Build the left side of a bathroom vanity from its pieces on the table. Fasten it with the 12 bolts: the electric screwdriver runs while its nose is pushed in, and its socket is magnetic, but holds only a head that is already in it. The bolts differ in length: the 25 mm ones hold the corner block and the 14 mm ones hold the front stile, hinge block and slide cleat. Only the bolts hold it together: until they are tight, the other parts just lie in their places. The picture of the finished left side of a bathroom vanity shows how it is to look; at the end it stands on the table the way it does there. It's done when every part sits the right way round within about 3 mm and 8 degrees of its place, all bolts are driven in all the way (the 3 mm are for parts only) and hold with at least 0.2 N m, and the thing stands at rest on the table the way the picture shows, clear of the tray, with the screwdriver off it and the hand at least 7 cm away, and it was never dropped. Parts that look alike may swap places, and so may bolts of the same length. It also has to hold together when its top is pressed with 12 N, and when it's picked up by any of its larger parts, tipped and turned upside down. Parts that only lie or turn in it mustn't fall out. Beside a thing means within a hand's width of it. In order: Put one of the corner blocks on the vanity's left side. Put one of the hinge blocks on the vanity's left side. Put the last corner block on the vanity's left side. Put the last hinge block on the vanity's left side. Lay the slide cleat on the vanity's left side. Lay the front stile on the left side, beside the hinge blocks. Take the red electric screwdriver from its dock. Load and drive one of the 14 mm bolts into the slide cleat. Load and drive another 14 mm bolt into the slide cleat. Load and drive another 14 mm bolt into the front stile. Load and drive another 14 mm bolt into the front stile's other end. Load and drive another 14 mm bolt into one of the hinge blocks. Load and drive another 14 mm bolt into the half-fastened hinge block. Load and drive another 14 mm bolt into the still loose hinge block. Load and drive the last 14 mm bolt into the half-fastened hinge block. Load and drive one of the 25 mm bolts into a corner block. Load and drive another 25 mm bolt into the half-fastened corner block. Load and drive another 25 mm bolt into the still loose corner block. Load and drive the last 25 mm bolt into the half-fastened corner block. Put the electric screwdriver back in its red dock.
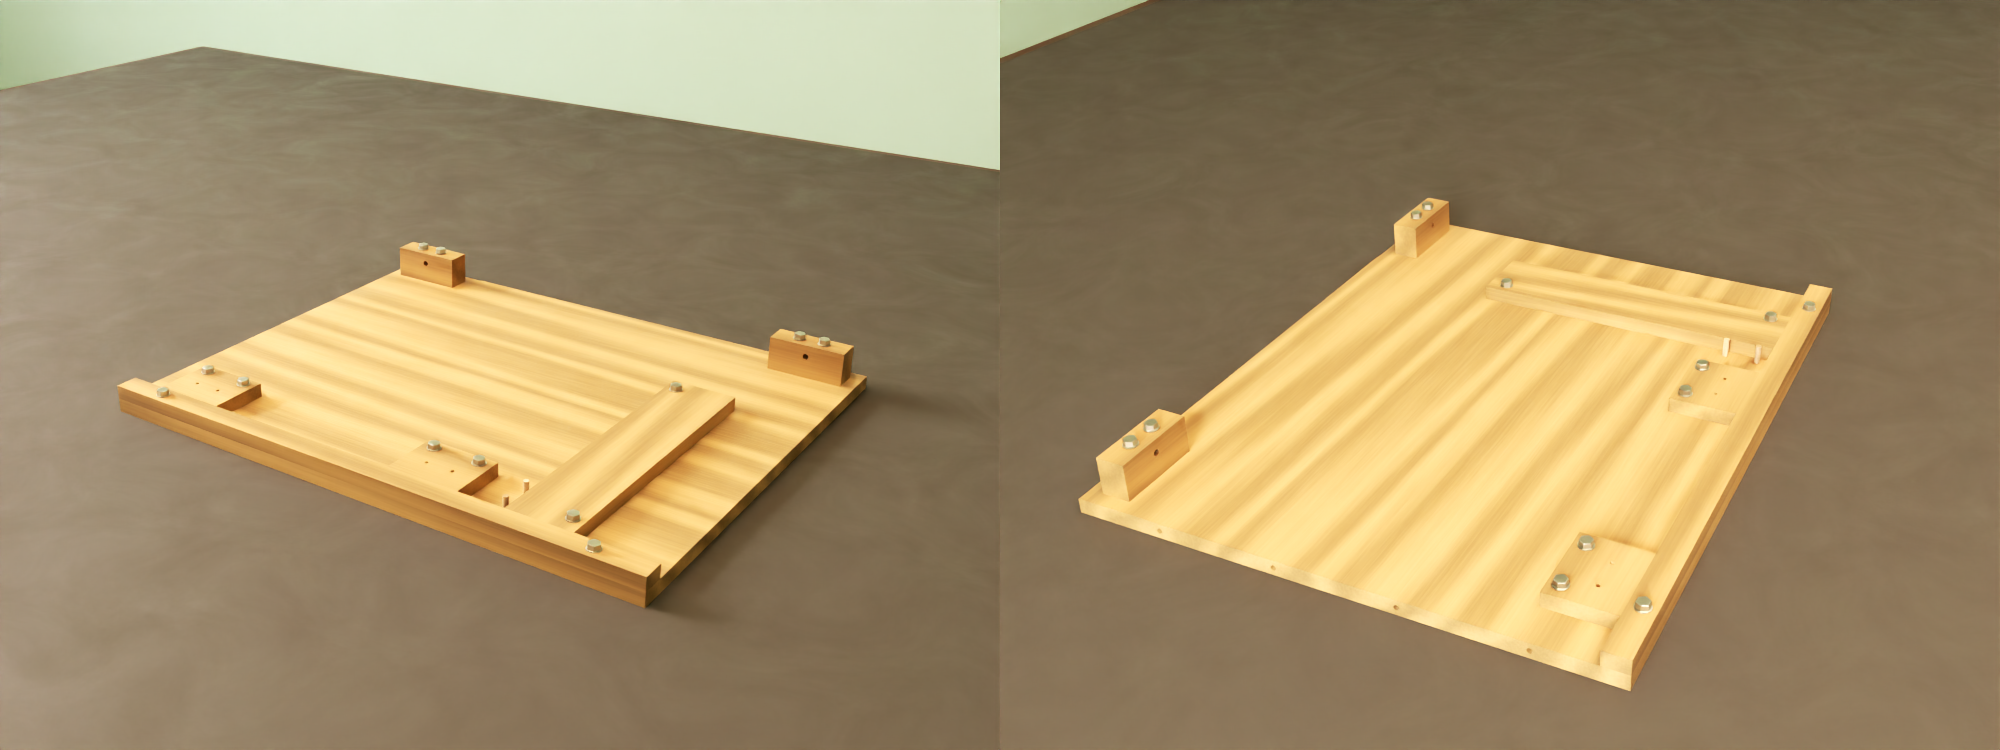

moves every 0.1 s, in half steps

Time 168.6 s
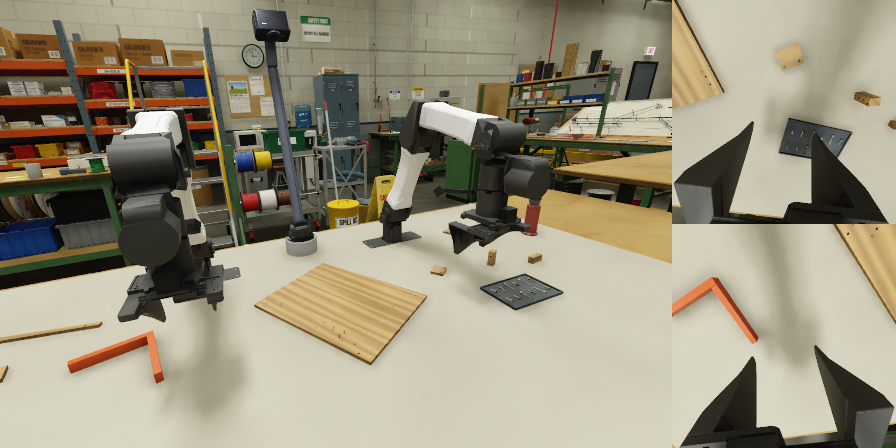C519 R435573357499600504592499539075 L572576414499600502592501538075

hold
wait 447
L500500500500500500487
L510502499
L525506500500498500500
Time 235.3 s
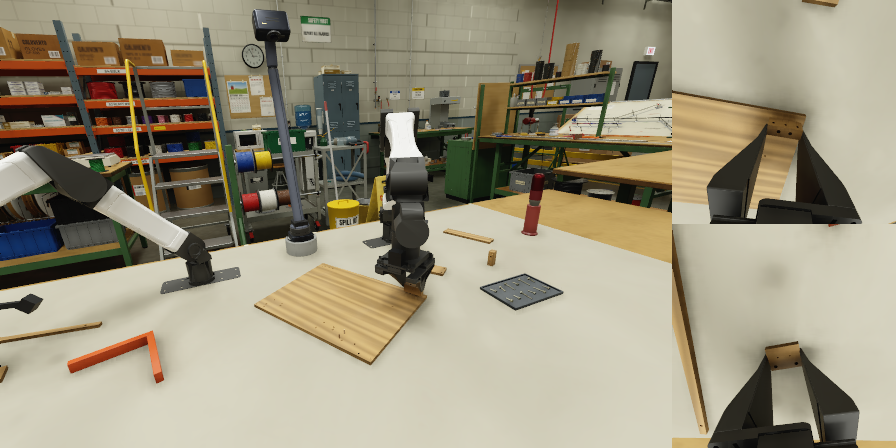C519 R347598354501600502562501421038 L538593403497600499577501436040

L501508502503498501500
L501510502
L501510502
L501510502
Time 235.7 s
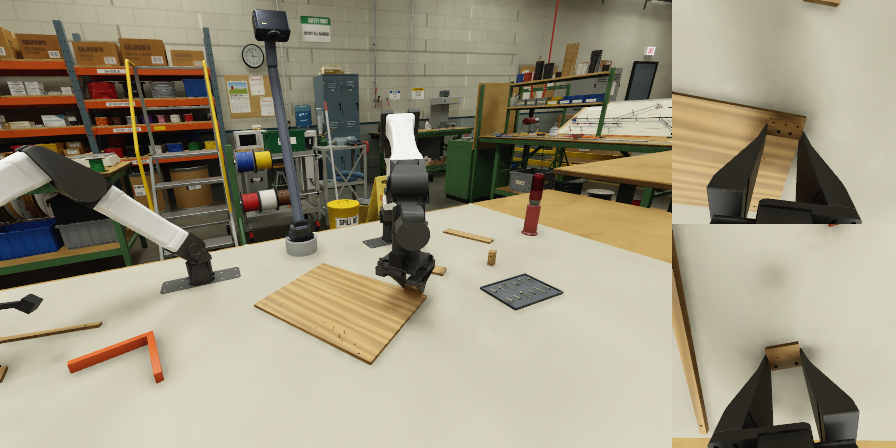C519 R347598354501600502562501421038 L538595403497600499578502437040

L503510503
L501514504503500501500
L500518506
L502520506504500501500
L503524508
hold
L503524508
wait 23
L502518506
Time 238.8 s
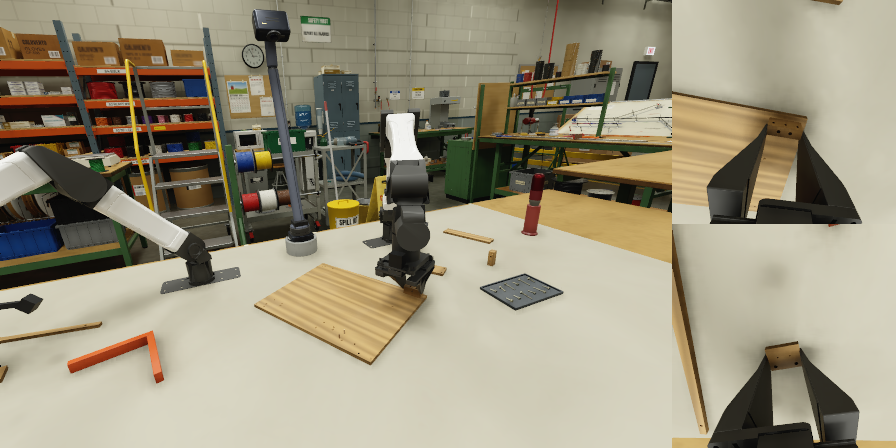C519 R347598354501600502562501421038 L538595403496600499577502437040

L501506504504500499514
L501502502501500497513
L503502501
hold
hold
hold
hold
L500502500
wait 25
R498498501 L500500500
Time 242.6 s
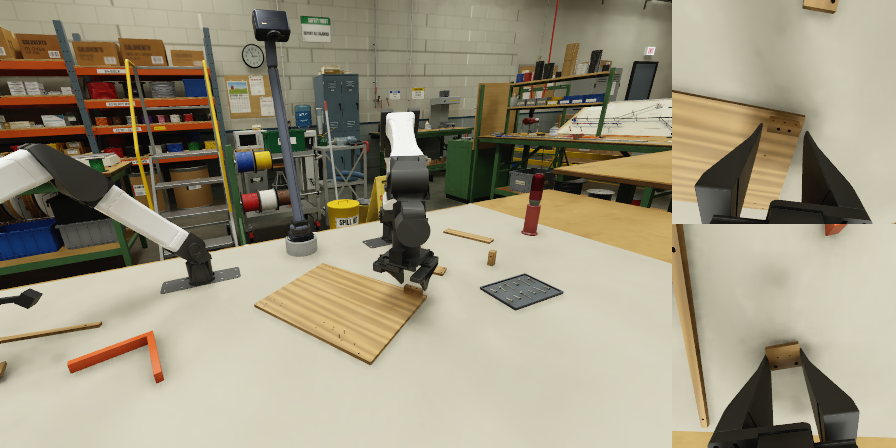C519 R348596353501600503564502423038 L539592404498600500578502437053

R552466480498466501500 L530456503496484499500
R573474480498454501500 L552460506494472500485
R588484479500444500500 L580472511494458500500
R595490481499440498500 L599482520494448500500
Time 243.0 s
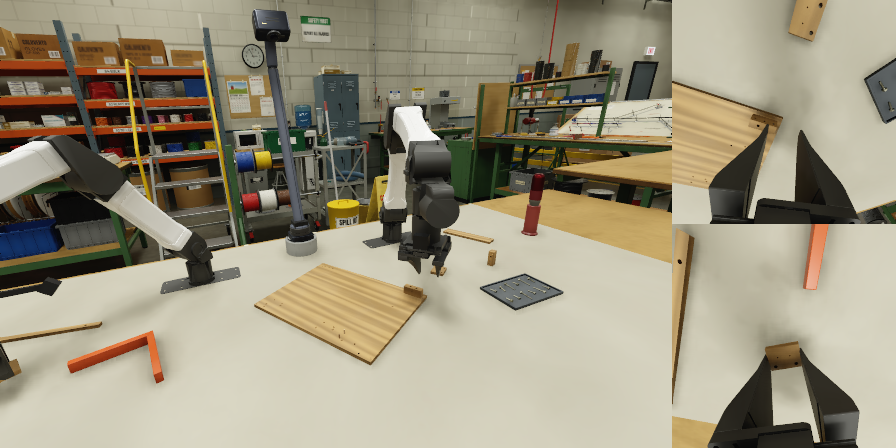C519 R363591349501600503585501448038 L550586405498600496589500454038

R598492484499436498500 L610490533494442500500
R598492490497436499500 L611494541494438500500
R597492495498436501500 L607496549494436500500
R595494500498436501500 L602496552494436500500
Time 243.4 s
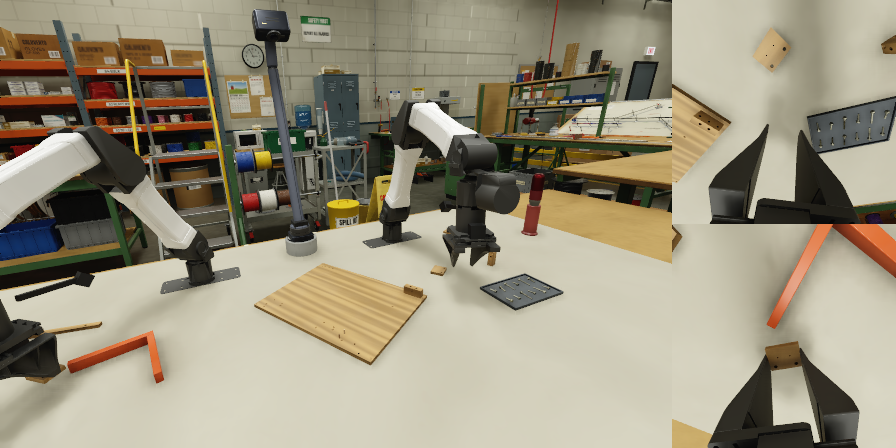C519 R381590347500600502599500487038 L571585413501600492600498494038

R594494502499436498500 L599494562491436499500
R593494507499436498500 L595494570491436499500
R592496511499436498500 L589494576491434499500
R590496518500436500500 L581498578492436501500
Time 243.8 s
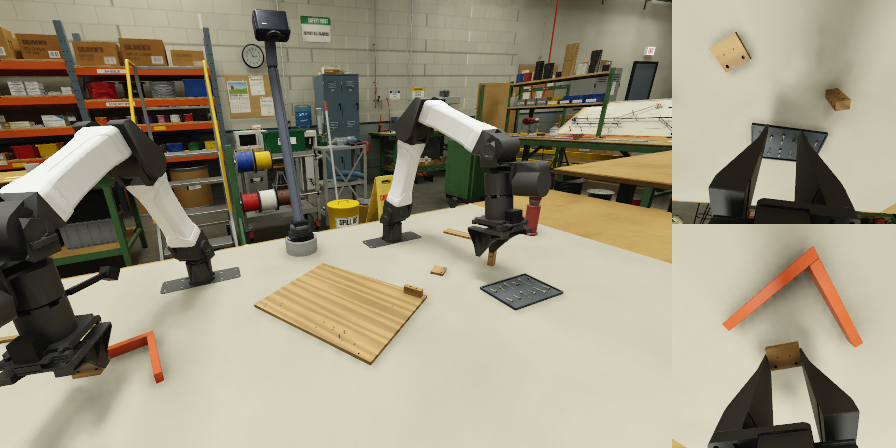C519 R399590348500600503596499529038 L589584426507599488593498536038

R585496522500436500500 L568500578492442501500
R585498527499436498500 L556500574494448500500
R582498532499436498500 L540498556496460499500
R581500534500436500500 L525498536496474499500
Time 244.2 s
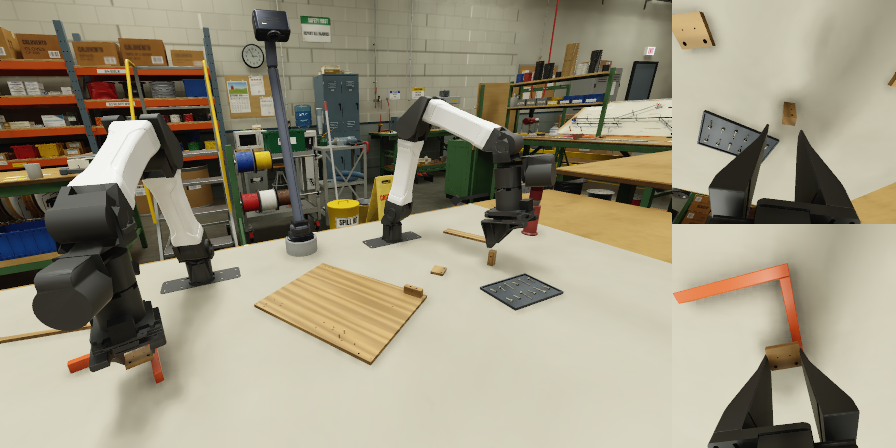C519 R415590353500600503575498566038 L599584438511599488578499563038

R580500537498436501500 L512498517497486499500
R578500537499436498500
R573498541499436498500
R569498542500436500500
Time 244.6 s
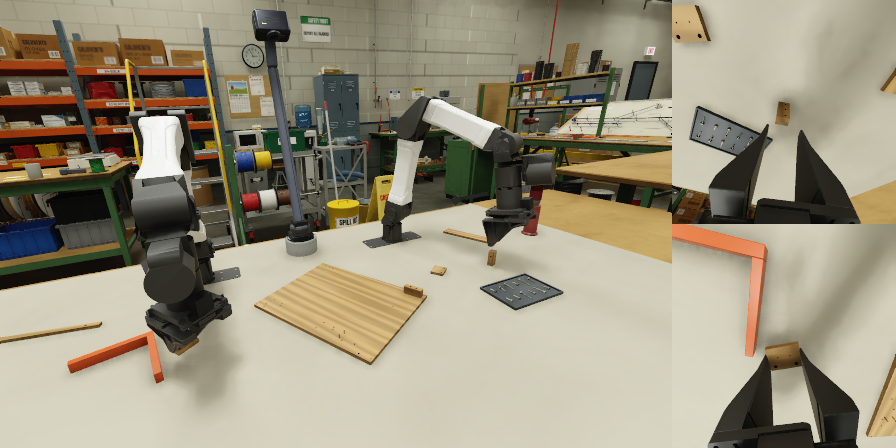C519 R429591361500600503541498591038 L600584440512599488575499566038

R565502548500436500500
R561504551500434500500
R558502554500436500500
R559500556499436498500
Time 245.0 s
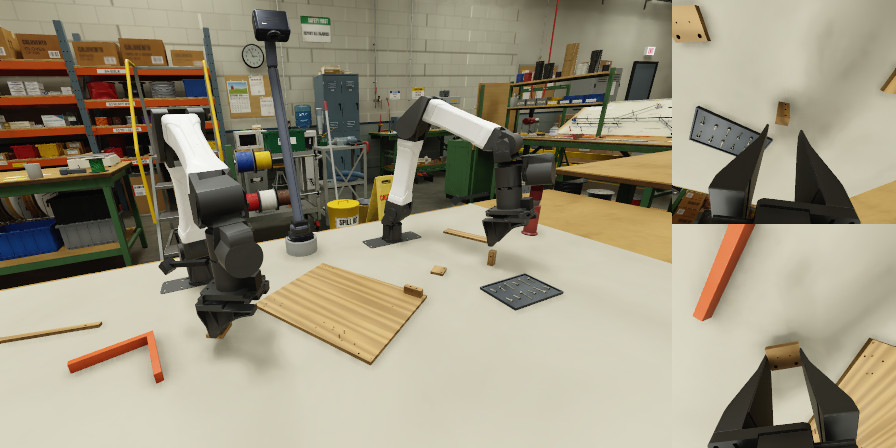C519 R441591370499600503500497600038 L600584440512599488575499566038

R556502561499436498500 L500498500
R551504565500436500500
R547506564500436500500
R544506563500436500500
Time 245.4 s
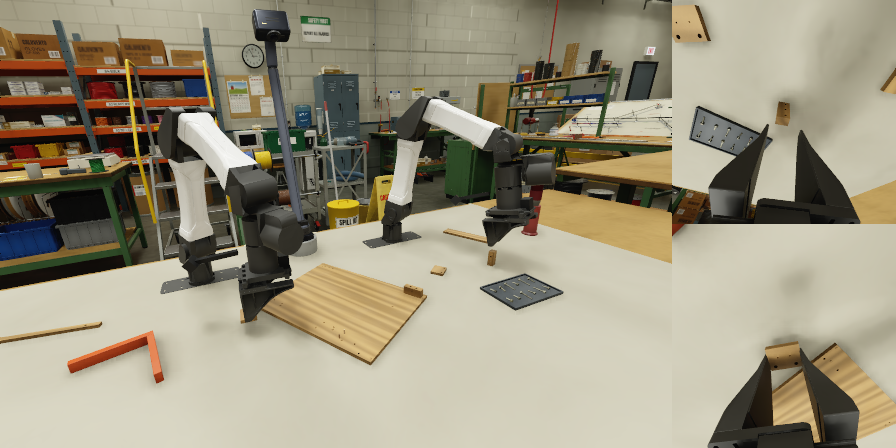C519 R450592381498600503464497593038 L600584440512599488575499566038

R539506565500436500500
R535506566500436500500
R529506562499442498500
R523506556499448498500
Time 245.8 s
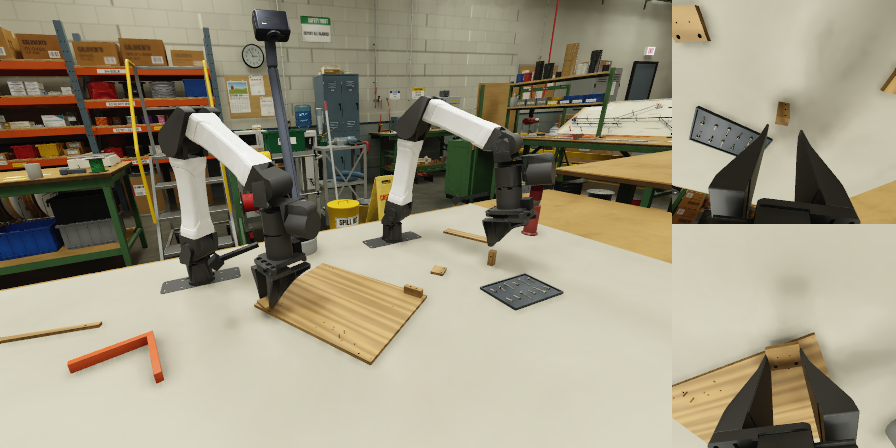C519 R458594394498600502426497568038 L600584440512599488575499566038

R515504544500462500500
R510502528500474500500
R505500515
R500500506498494501500
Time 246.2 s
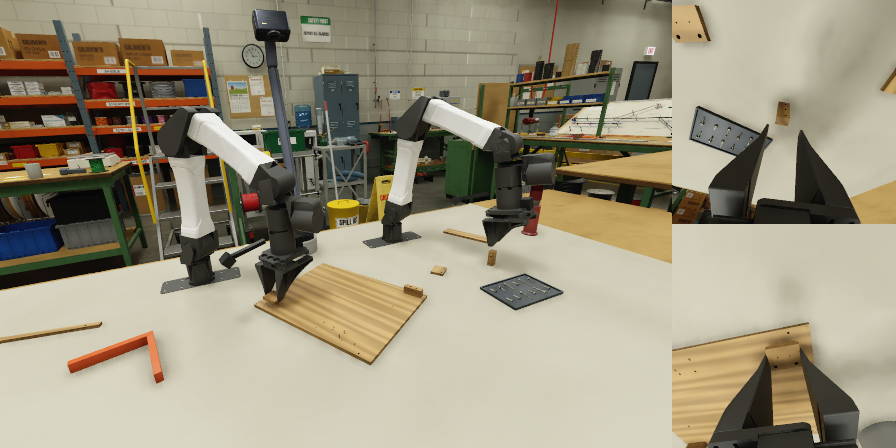C519 R459594399498600502417497556038 L600584440512599488575499566038

hold
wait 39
R499502498 L499504498498500501500
R497508492501498497500 L496516495498502501500
R499510492 L494528494499504503500
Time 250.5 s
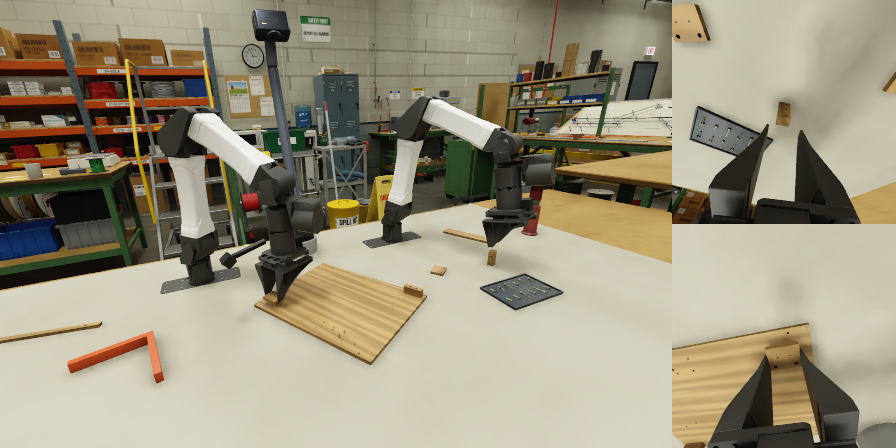C519 R459595399498600502417497555038 L600585439511599487576500565038

R498510494 L494534496
R499508498 L497532497
L497524499500502500500
L497516499
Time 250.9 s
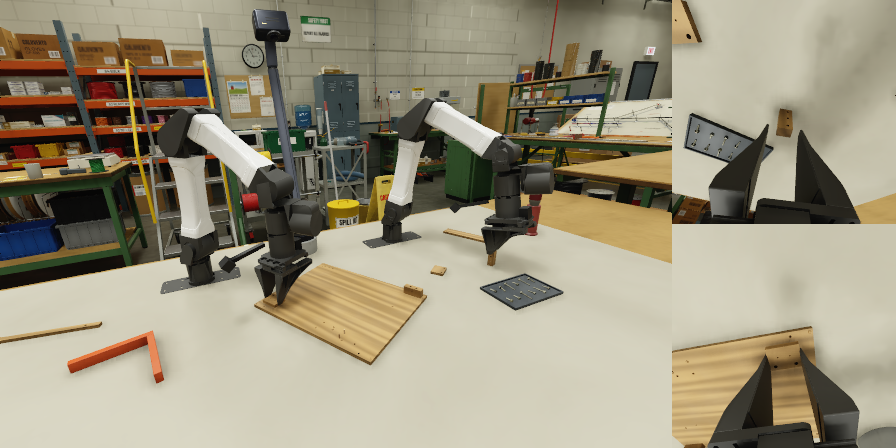C519 R459596398499600502416498555038 L600590439511599487576500565038

hold
hold
hold
L497504499501502502462
hold
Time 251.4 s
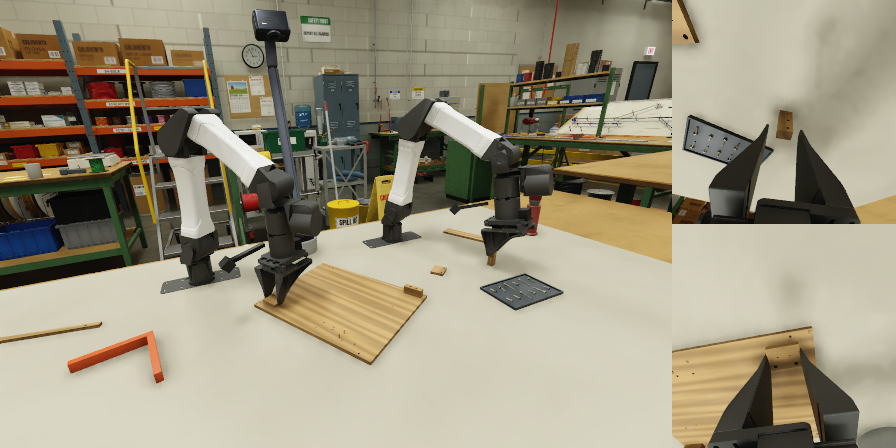C519 R459596398499600502416498555038 L600591439511599487576500565038

hold
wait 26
R500504500
R503504503501502502500
R503506503
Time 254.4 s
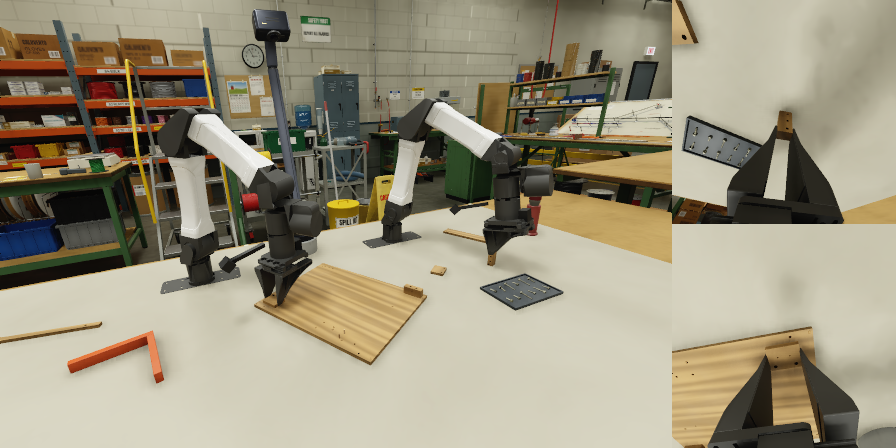C519 R459596399498600502417497555038 L600591439511599487576500564018

R503506503
R503506501
hold
R499508503503500501500
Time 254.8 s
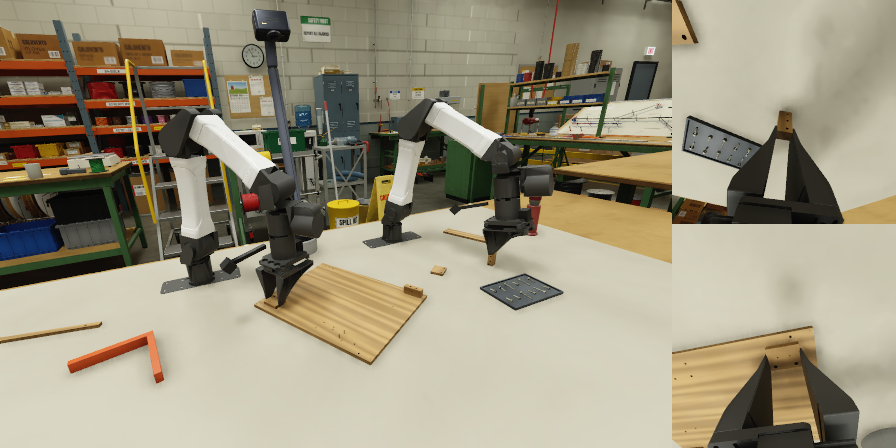C519 R460597399498600502417497556038 L600591439511599487576500564018

R497510505
R498512507503500503500
R496516508505500503500
R496516508505500503500
R497516509
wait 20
R496512508
R498504501503500501500
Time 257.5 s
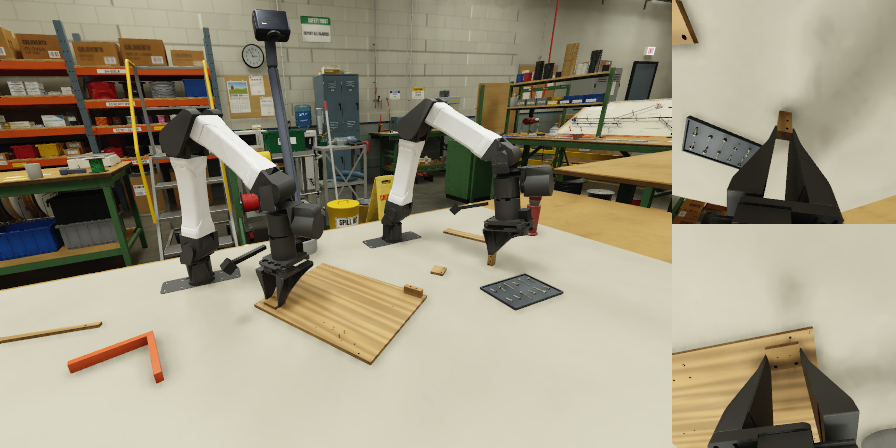C519 R459597399498600503417497556038 L600591439511599487576500564018

R500500500500500500514
R500500500500500500513
R500500500
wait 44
L497500497
L499490496
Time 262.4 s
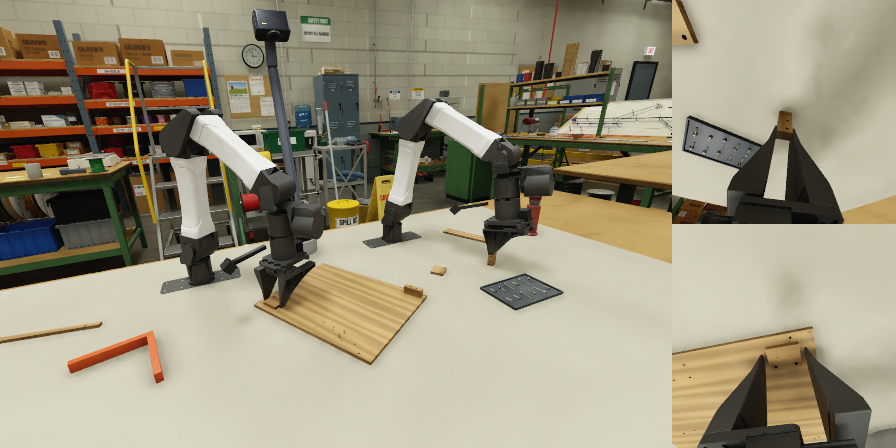C519 R460597399498600502417497556051 L600591439511599487576500564018

L499476498498502501500
L501458496499502498500
R500498500 L497444492499506496500
R501492497 L497440484500512494500
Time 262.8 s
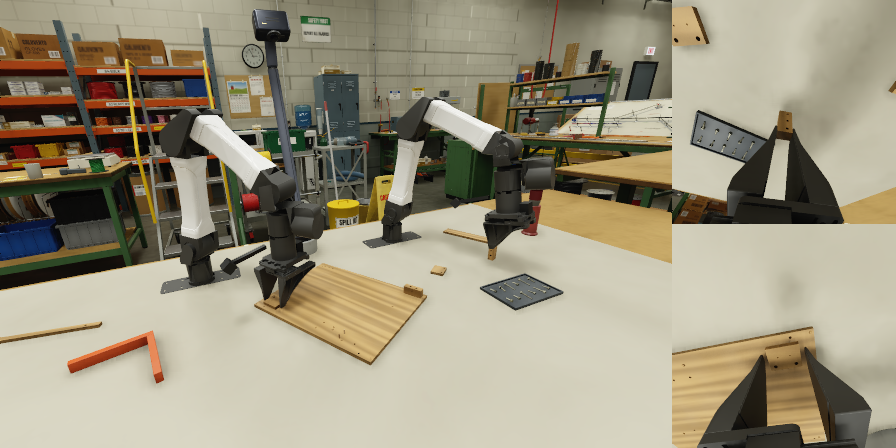C519 R460597399498600502417497556051 L600585438511599487577500563018

R501482496 L489446474501522489500
R504470499499502498500 L482468458503536484500
R504458501501506497500 L473490446506546479500
R504448499503514497500 L468504437505554477500
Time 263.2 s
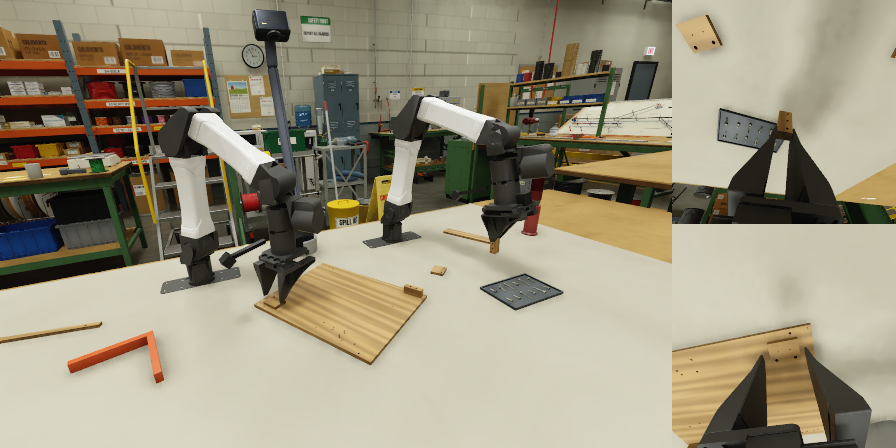C519 R460593398498600503418496557051 L596579431517598487588491546018

R504444501506524498484 L463508432504556475500
R501442502508538499500 L454510431506558473500
R499442503513550500500 L445510430506558473500
R498440507515558499500 L439508432504558473500
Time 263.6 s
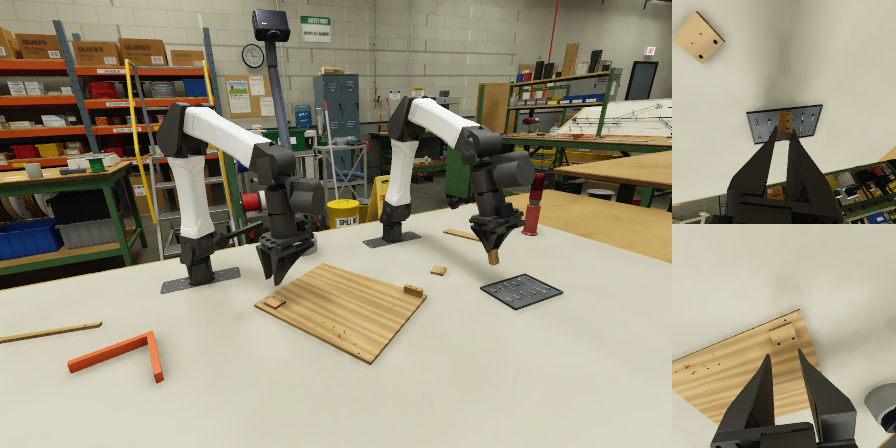C519 R460582399500600508432494573035 L588581418527594481596475510018

R499440511517562501500 L435508433504556473500
R500442513517562501500 L430506435503556472500
R501448510518562498500 L422502437501556472500
R503456508518562496500 L415498442501558472500
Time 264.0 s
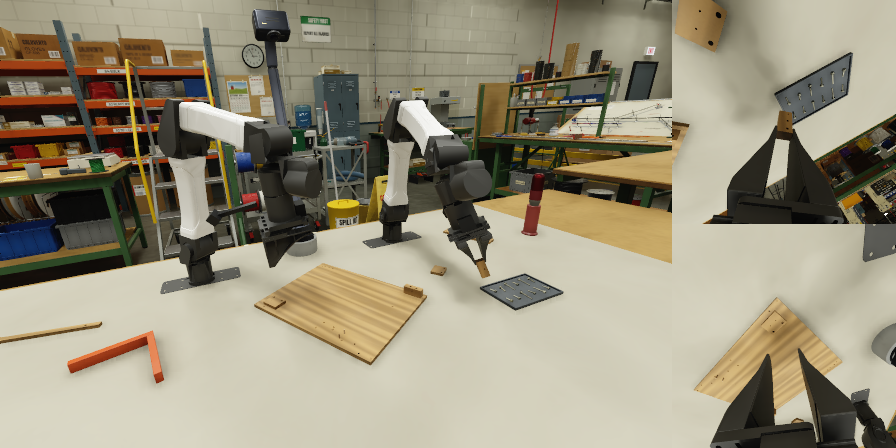C519 R460572401505598518467484593035 L575581405534589470587458475018

R508462504519560494500 L410494444499556471500
R512466498520560489500 L404492448499556471500
R515466493518560485500 L400492453496554470500
R514466491520560485500 L398492465496554470500
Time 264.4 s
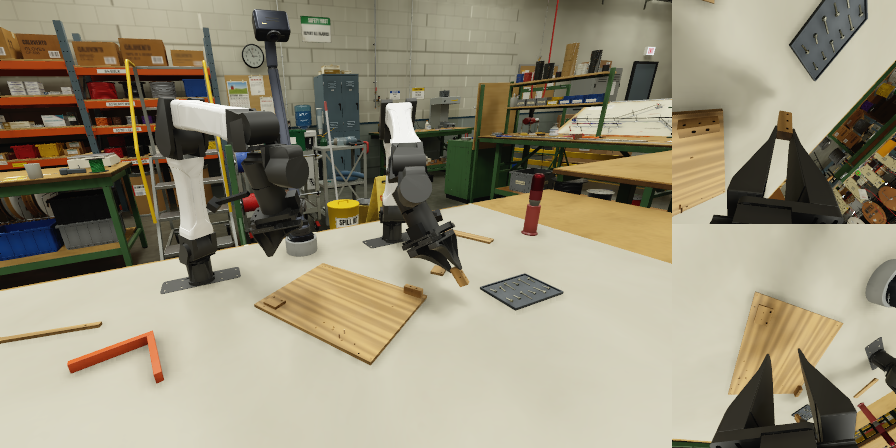C519 R462565401520595526504473596035 L557579394536582455563443447018

R518464490520558485500 L392494473494552470500
R519460487522558484500 L388492480495550472500
R518458485525558485500 L387490485493548473500
R517454482527556485500 L386486492491548473500
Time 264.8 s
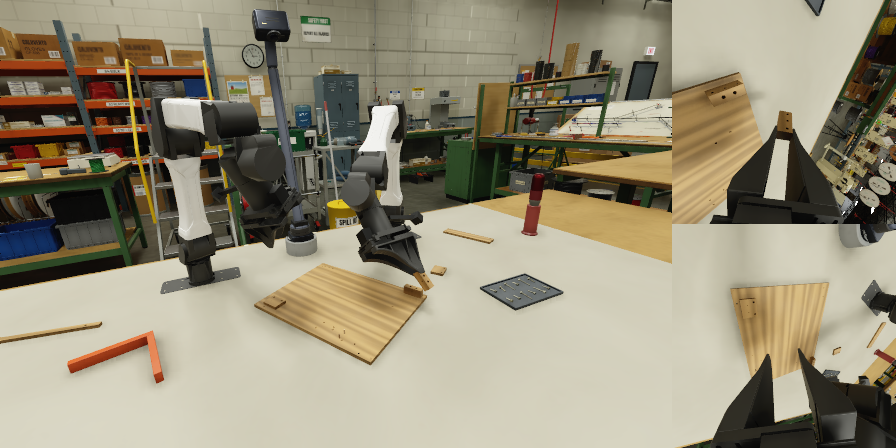C519 R465559399538588528537458583035 L535578390533574441532432434018

R516452480528556484500 L384486499489546474500
R516448478528554484500 L383488510489544474500
R515444474530554484500 L384490518489544474500
R513444470530552484500 L386488523488542477500
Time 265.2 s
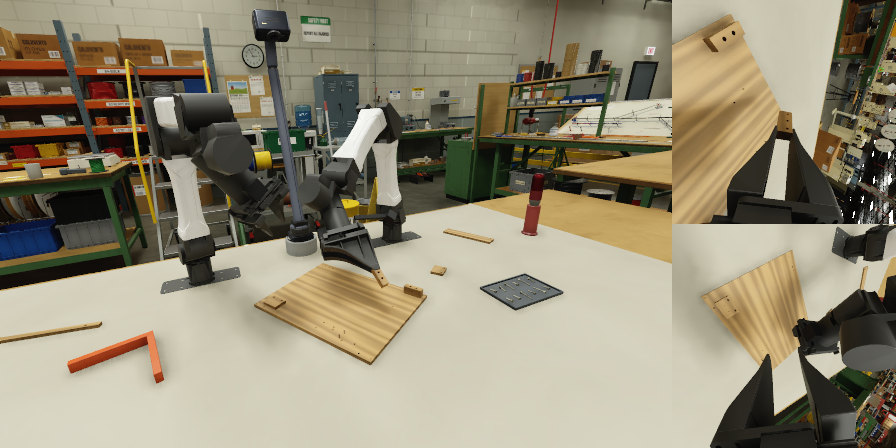C519 R468550395556578527557439555035 L513575391524564427500425434018

R512450473533550485500 L389484529488540477500
R515474482537540496500 L393482538486540477500
R521502493539530508500 L398484547486538477500
R527544510540520525500 L408486552485534480500
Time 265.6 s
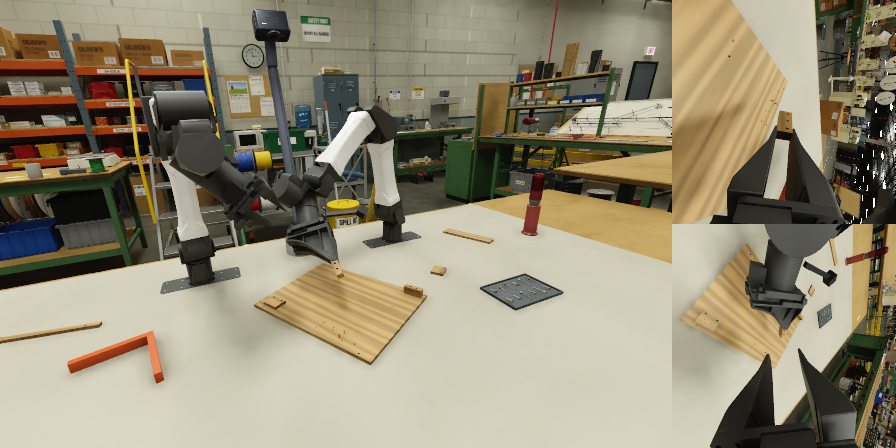C519 R470545391566570527565429526035 L494572396513556418476421443018

R528574527538510538500 L419484548486530484500
R527588542534502546500 L439486537490522489500
R520584542529500543500 L458492527493514492500
R514566535520500535500 L478498516496508495500
